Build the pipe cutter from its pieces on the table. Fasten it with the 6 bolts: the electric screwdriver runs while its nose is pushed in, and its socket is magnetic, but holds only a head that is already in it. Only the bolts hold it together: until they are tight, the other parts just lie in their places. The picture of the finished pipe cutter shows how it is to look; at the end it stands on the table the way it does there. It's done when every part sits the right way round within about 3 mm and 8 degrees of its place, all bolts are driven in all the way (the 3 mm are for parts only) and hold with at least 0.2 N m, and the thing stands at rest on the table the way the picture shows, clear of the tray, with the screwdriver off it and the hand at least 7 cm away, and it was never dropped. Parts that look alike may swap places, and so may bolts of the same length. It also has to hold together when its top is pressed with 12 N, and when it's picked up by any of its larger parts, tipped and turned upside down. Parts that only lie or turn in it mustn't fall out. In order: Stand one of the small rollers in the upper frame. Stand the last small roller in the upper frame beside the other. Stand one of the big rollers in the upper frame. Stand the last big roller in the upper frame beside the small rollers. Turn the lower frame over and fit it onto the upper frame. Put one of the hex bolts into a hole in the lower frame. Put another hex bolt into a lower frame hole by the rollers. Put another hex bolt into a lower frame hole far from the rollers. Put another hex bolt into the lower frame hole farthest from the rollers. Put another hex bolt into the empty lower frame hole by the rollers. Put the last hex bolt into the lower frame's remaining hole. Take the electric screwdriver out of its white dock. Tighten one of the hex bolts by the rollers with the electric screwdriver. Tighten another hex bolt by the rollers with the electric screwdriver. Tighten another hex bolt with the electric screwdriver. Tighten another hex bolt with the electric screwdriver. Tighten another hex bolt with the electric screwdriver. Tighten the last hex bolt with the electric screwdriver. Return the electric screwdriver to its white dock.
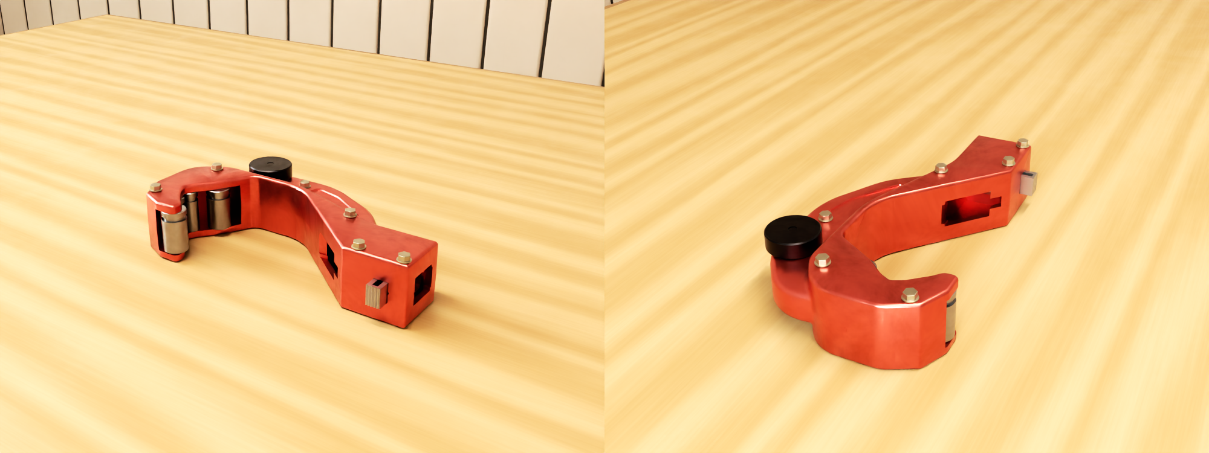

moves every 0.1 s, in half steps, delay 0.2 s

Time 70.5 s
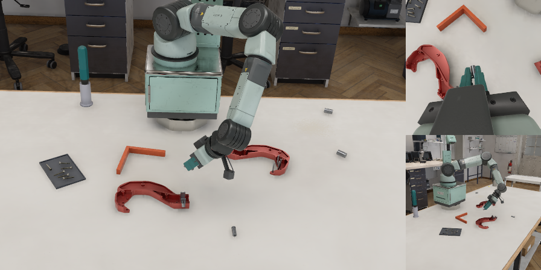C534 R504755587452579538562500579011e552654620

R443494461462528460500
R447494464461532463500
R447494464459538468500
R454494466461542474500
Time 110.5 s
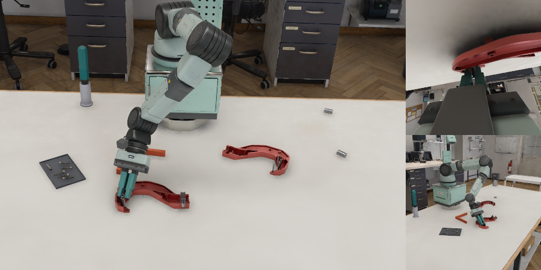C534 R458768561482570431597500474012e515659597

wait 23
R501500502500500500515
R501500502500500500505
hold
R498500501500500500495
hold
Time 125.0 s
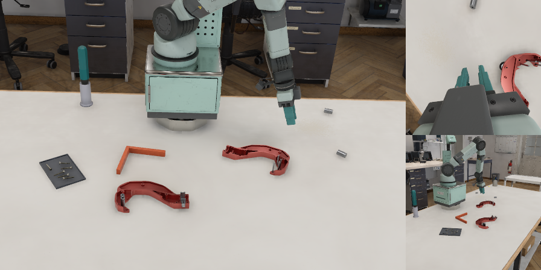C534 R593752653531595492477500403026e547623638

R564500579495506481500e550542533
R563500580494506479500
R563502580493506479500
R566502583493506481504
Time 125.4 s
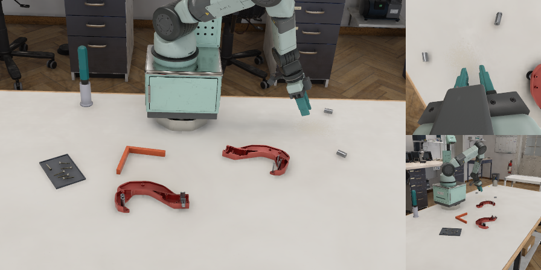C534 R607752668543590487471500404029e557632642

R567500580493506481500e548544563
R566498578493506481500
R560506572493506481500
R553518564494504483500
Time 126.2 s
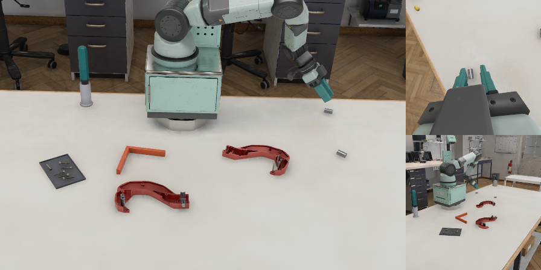C534 R633755700563573474463500407033e576651668

R499516503499500498497
hold
hold
R500500500
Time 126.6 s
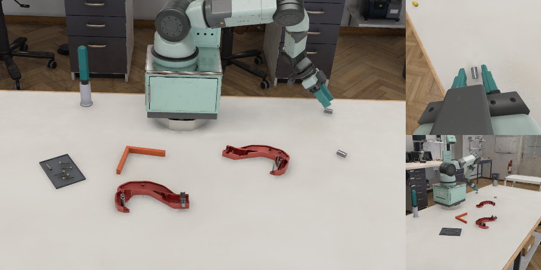C534 R635763703565571473462499408038e578658672

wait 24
R502502499
R502506499
R502510499
R504510499
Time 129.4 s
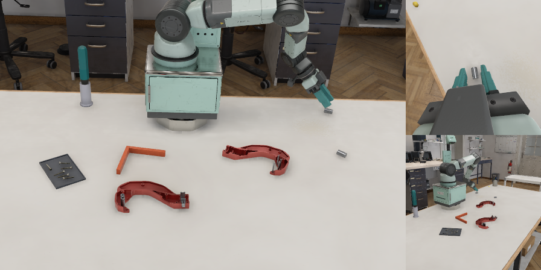C534 R636763703565571473462499408034e578658672

R504510499502498499500
R502512499
R500512500500500500500
R500512500
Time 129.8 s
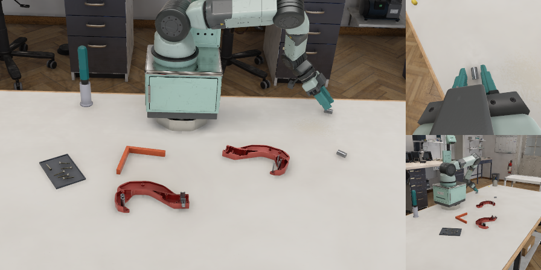C534 R636765703565571474463500407034e578660671

R500514500
R500514500
R500512500e502514495
R500510500
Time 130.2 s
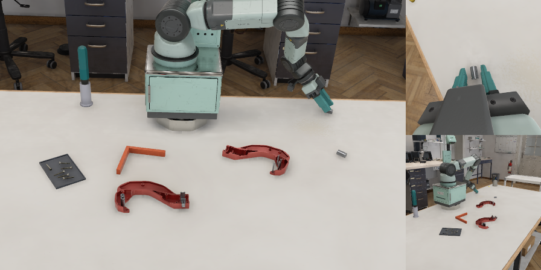C534 R636768703565571474462500407034e579662672

R500506500
R500504500
R500500500500500500495
R500500500
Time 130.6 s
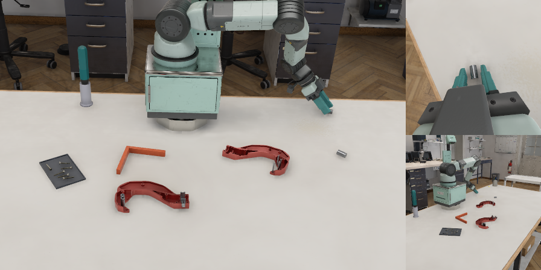C534 R636770703565571473462500407034e579664671

hold
R500500500500500500495
hold
R500500500500500500495
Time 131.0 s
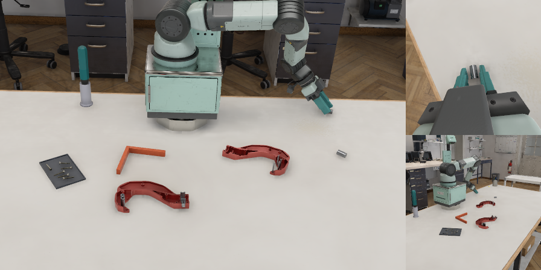C534 R636770703565571473462500407024e579665671

hold
R500500500500500500495
hold
hold
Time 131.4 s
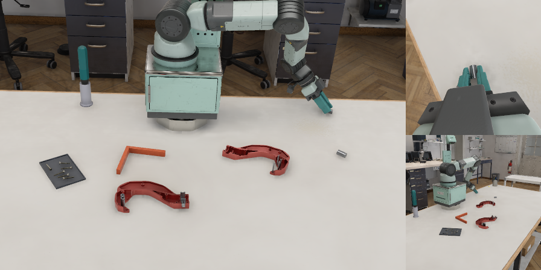C534 R636770703565571473462500407018e579665671

hold
R500500500500500500495
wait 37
R500490500
R500478500
R500462500
R499450498
R490442491501500502500
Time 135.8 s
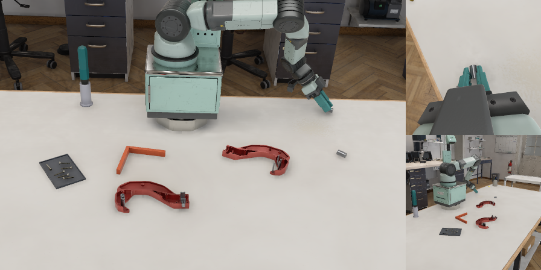C534 R636768703565571474462500407018e579663671

R478444480502500506500
R457458464504500511500
R439474448505502515500e471448442
R429486438506502517500
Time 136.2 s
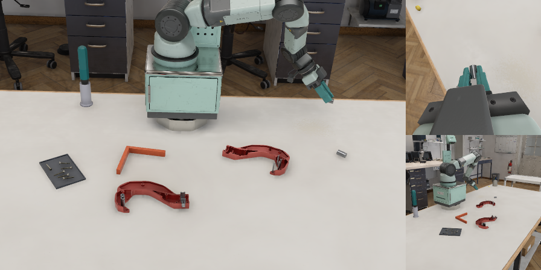C534 R634756701564572474463500407018e576651668

R425496433507502519500
R424500432507500521500
R425502427507500521500
R426502431509500518500e454468438
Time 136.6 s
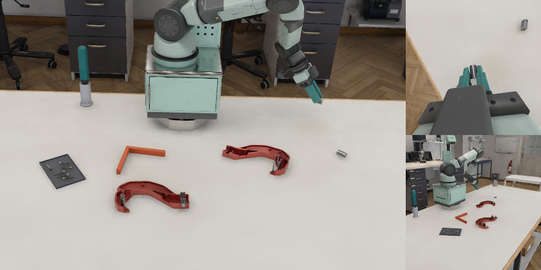C534 R619753689555581477462500408018e568641656

R425500433509502518500
R428498435507502519500
R430498434507500519500e449466459
R428502435507500519500
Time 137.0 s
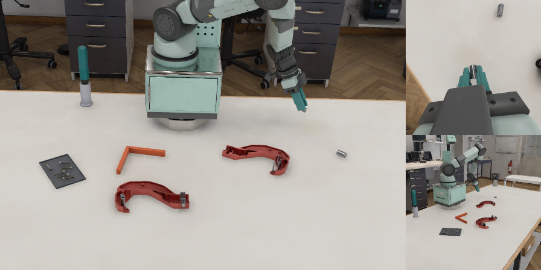C534 R603753674543589483461501408018e558633643

R426506435507500519500
R423504434507502521500e451472471
R424500436507502519500
R423498432507500519500
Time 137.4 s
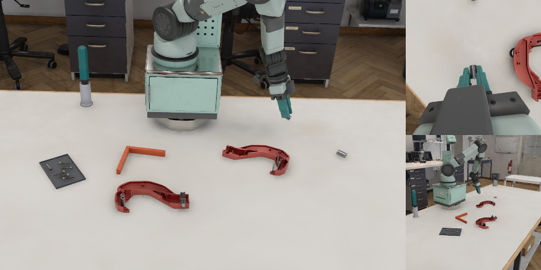C534 R589753662532594487461500408018e547626635

R424498430507500519500
R427500433509502518500
R431500438507500519500
R448500451505500515500e525476559
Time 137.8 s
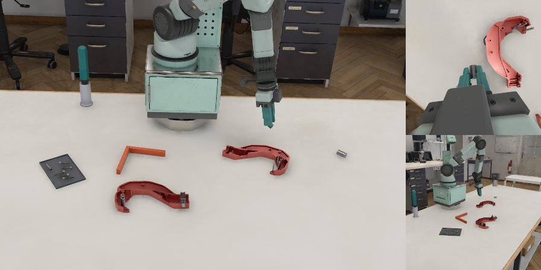C534 R570753645517598493461500408018e537619632

R467500467503500509500e543488565
R472500476503500508500e557498582
R475498477500500506500e548504568
R472498476500500506500
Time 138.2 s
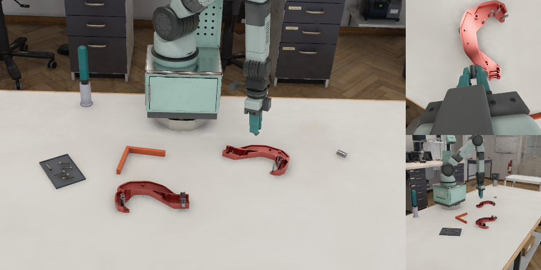C534 R558753635507600498460501408018e541614642

R466498472503502508500
R452500456505502513500
R436502440506500517500
R427498433507500519500
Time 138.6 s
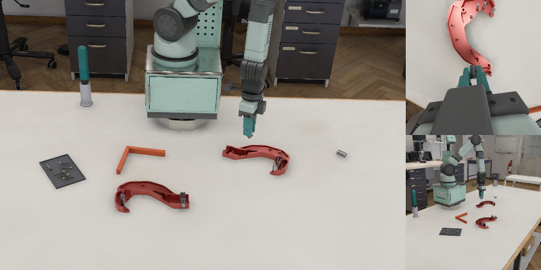C534 R553752630503600499460500408018e548615652

R421494428507500519500
R422494430507500519500
R423496434507502519500e518540468
R423498434507502521500
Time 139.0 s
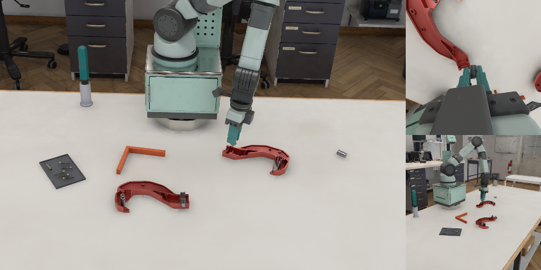C534 R539752617491600504460500408018e552621649

R425498433507500519500
R425496433507500519500
R422496430507500519500e501550451
R423498432509500518500
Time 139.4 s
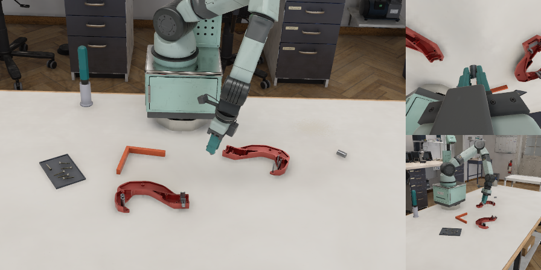C534 R521751601476596511459500409018e554629640

R426498435509500518500
R424498436507500519500
R425498438506500517500e486556450
R427500439507500519500
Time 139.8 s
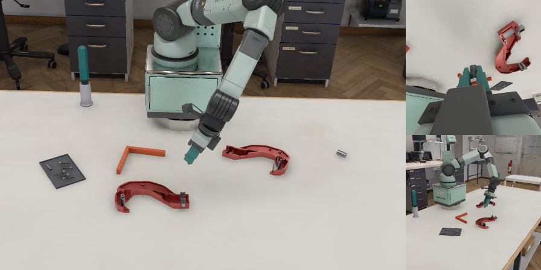C534 R504750587463591517459501409018e553640629

R432500440507500519500
R429498438507500519500
R426498435507502519500
R428502437506502517500e458564449
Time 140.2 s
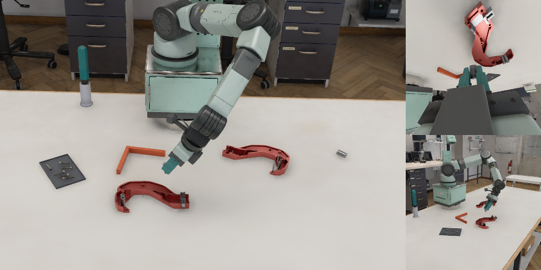C534 R488750573451584522459500409018e549653618

R429508438508500516500
R438524446507498514500
R446538456505500513500
R464546470501500508500
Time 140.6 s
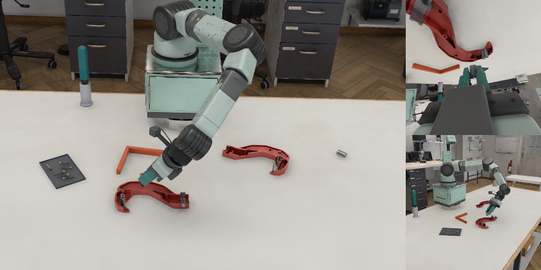C534 R474750561442577527458500409018e539667607

R483546483501498504500
R495538493
R497526499
hold
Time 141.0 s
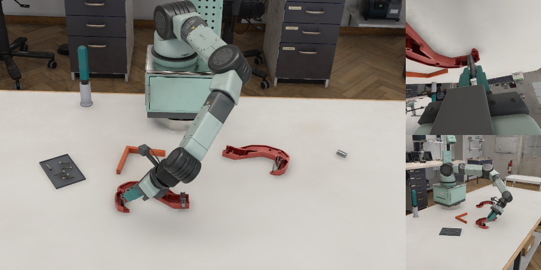C534 R464760553436571530458500409018e530679601

R500504500
hold
hold
hold
hold
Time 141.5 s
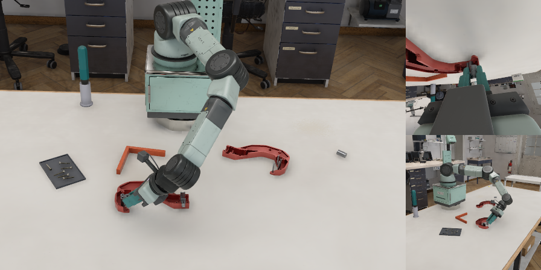C534 R463763552436571530458500409018e529682600

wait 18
R499500498
R497504497
R497506497
R499508496
R499510498e498516501
R500510500
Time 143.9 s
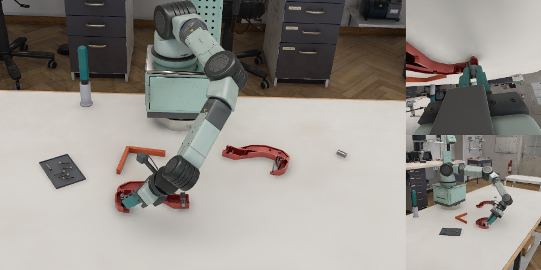C534 R463764552436571530458500409018e529683600

R502508499
R499506498
R498506501
hold
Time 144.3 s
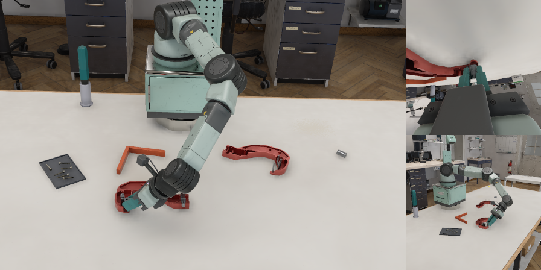C534 R463766552436571530458501409018e528685600

R500504500
R499504498
R500504500
hold
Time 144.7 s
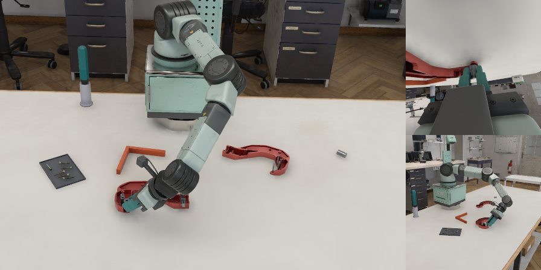C534 R463767552436571530458500409018e528686600

R500502500
R500502500
hold
R502502499
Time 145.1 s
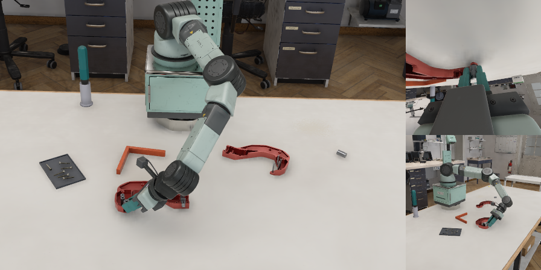C534 R463768552436571530458500409018e528686600

hold
R500500500
hold
hold
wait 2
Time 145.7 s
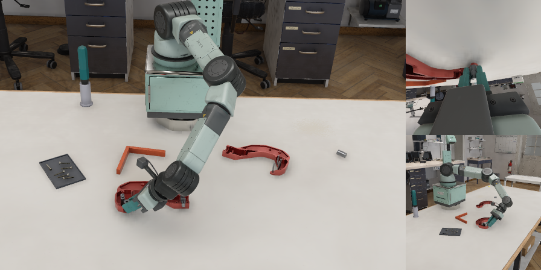C534 R463768552436571530458500409018e528686600

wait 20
R500500500500500500514
R500500500500500500505
hold
hold
hold
hold
